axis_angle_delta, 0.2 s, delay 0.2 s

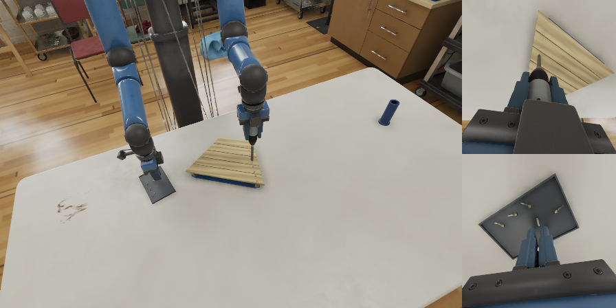R 443 -247 37, -1 0 -100, -99 16 1, 8. L 540 112 195, -1 0 -100, -22 -98 0, 33. Base. Camera 1102 -160 832, -61 20 -76, 38 92 -6

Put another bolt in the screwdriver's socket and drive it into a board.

right position: 0.0 -0.1 -0.2; rotation: 0.02 -0.68 -0.74 0.4; gripper: 0.9
left position: 0.0 0.0 0.1; gripper: 0.0
base: 0.0 0.0 0.0
